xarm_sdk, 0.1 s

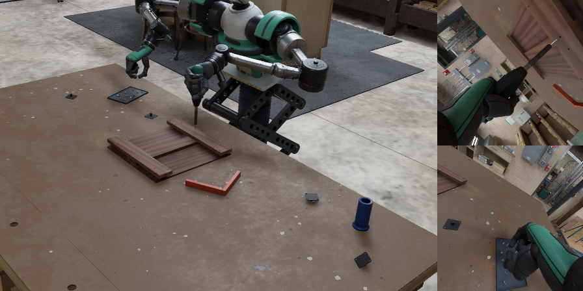R 496 -151 842, 13 13 -98, 99 -12 11, 0, tips 17 36 107, 18 58 107, 6 44 74, -10 40 66, -21 39 60. L 569 318 963, 55 83 -12, -79 56 26, 0, tips 37 -65 102, 20 -35 73, 5 -33 72, -9 -28 70, -20 -28 68. Base. Camera 1719 1680 1714, -60 -65 -47, -75 65 5
right.set_servo_cartesian([496.4, -151.1, 841.6, 173.5, -8.2, 84.0])
right.set_gripper_position(0)
right.move_thumb(17.2, 36.0, 106.9)
right.move_index(18.4, 58.0, 107.4)
right.move_middle(6.1, 43.7, 73.9)
right.move_ring(-9.6, 40.3, 65.9)
right.move_little(-21.4, 38.7, 59.8)
left.set_servo_cartesian([569.2, 317.7, 963.2, 115.1, 73.6, 170.5])
left.set_gripper_position(0)
left.move_thumb(36.9, -65.0, 102.4)
left.move_index(19.6, -34.5, 72.8)
left.move_middle(5.3, -33.4, 72.2)
left.move_ring(-8.8, -28.4, 69.5)
left.move_little(-20.4, -27.6, 68.3)
base.move(0.0, 0.0, 0.0)

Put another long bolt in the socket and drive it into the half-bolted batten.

right.set_servo_cartesian([492.5, -166.0, 822.2, 176.6, -11.0, 70.2])
right.move_index(18.5, 57.5, 107.1)
right.move_middle(6.0, 43.9, 74.2)
right.move_ring(-9.6, 39.8, 65.2)
right.move_little(-21.4, 38.7, 59.9)
left.set_servo_cartesian([569.3, 317.6, 963.9, 116.7, 73.5, 172.1])
left.move_thumb(33.8, -74.1, 96.6)
left.move_index(21.4, -42.5, 53.8)
left.move_middle(4.7, -41.4, 54.3)
left.move_ring(-10.6, -41.4, 47.6)
left.move_little(-22.3, -38.6, 46.4)
base.move(0.0, 0.1, 0.0)
